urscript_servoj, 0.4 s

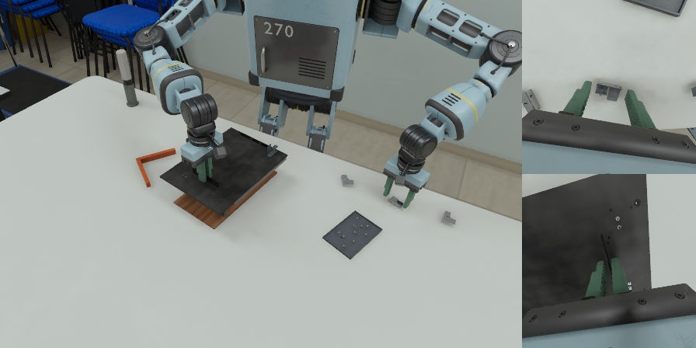R joints 81 22 -81 77 -111 85 -17, 526 -119 115, 1 0 -100, 95 -32 1, 11. L joints 78 73 -105 110 -113 56 16, 331 408 28, 0 0 -100, -47 -88 0, 56. Torso joints 493. Base. Camera 1220 262 826, -71 -22 -67, -32 95 3
servoj([1.4158, 0.3888, -1.4176, 1.3486, -1.9289, 1.4829, -0.2993]) # right
rq_move(230) # right
servoj([1.3621, 1.2825, -1.8313, 1.9138, -1.9742, 0.9834, 0.2873]) # left
rq_move(125) # left
set_torso([0.493])
set_base([0.000, 0.000, 0.0000])

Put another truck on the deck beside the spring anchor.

servoj([1.4485, 0.4028, -1.4015, 1.3855, -1.9043, 1.5248, -0.2844]) # right
servoj([1.3309, 1.2577, -1.8373, 1.8775, -1.9904, 0.9486, 0.2922]) # left
